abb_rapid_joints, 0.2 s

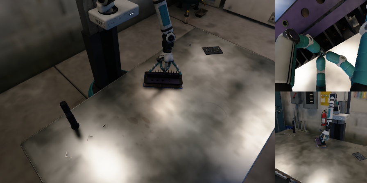R joints -13 51 107 -49 22 -70, 585 48 58, 19 -25 -95, -60 74 -31, 18, tips 0 -16 132, 107 -32 135, 10 14 132, -11 14 132, -107 -36 134. Torso joints 755. Base. Camera 1129 -772 973, -46 46 -76, 71 70 -1
MoveAbsJ [-12.9,50.6,106.8,-49.1,21.9,-70.2], vmax, fine, tool0;
g_MoveTo 18.2;
Set_thumb [0.0,-16.4,131.9];
Set_index [107.3,-31.7,134.9];
Set_middle [9.9,14.2,132.2];
Set_ring [-10.8,14.0,132.2];
Set_little [-106.6,-35.9,133.9];
Set_torso [755.0];
Set_base [0.0,0.0,0.0];

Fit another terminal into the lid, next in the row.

MoveAbsJ [-12.8,50.7,107.0,-51.2,21.7,-69.1], vmax, fine, tool0;
g_MoveTo 16.3;
Set_thumb [0.0,-15.4,131.9];
Set_index [107.3,-32.7,134.9];
Set_middle [9.8,13.4,131.2];
Set_ring [-10.3,12.9,131.6];
Set_little [-105.6,-34.9,134.9];
Set_base [0.1,-0.1,0.0];
